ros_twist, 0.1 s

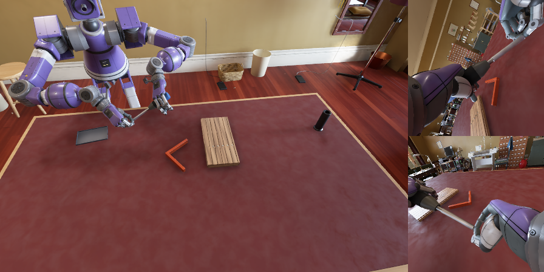R 544 59 89, -9 68 -73, 99 0 -11, 0, tips 18 41 106, 19 54 107, 7 45 62, -10 43 56. L 583 225 143, 50 31 -81, -81 50 -31, 0, tips 19 -68 114, 22 -74 125, 5 -42 122, -13 -61 121. Base. Camera 1361 67 789, -62 28 -73, 40 92 2

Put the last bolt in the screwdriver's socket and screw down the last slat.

right_twist: {linear: {x: 0.002, y: -0.003, z: -0.001}, angular: {x: -0.07, y: -0.35, z: -0.22}}
right_gripper: {position: 0.000}
right_thumb: {thumb_x: 0.000, thumb_y: 0.000, thumb_z: 0.000}
right_index: {index_x: 0.000, index_y: 0.000, index_z: 0.000}
right_middle: {middle_x: 0.000, middle_y: 0.000, middle_z: 0.000}
right_ring: {ring_x: 0.000, ring_y: 0.000, ring_z: 0.000}
left_twist: {linear: {x: 0.000, y: 0.000, z: 0.000}, angular: {x: 0.00, y: 0.00, z: 0.00}}
left_gripper: {position: 0.000}
left_thumb: {thumb_x: 0.000, thumb_y: 0.000, thumb_z: 0.000}
left_index: {index_x: 0.000, index_y: 0.000, index_z: 0.000}
left_middle: {middle_x: 0.000, middle_y: 0.000, middle_z: 0.000}
left_ring: {ring_x: 0.000, ring_y: 0.000, ring_z: 0.000}
cmd_vel: {linear: {x: 0.000, y: 0.000}, angular: {z: 0.00}}
